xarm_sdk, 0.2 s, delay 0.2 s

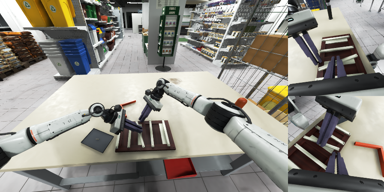R 552 -18 32, -23 49 -84, 91 42 0, 8. L 475 -4 38, -1 -75 -66, -100 1 0, 8. Base. Head -4 38. Camera 156 -6 530, 79 -5 -61, -7 -100 0
right.set_servo_cartesian([552.3, -17.6, 31.7, -179.7, -32.8, 114.6])
right.set_gripper_position(50)
left.set_servo_cartesian([475.1, -3.5, 37.9, 180.0, -48.6, -90.7])
left.set_gripper_position(52)
base.move(0.0, 0.0, 0.0)
head.move(-3.9, 37.9)

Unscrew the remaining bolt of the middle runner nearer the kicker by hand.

right.set_servo_cartesian([552.6, -17.5, 32.3, -179.9, -32.8, 114.5])
right.set_gripper_position(140)
left.set_servo_cartesian([474.2, -2.2, 34.6, 179.7, -48.1, -90.6])
left.set_gripper_position(60)
base.move(0.1, -0.1, 0.0)
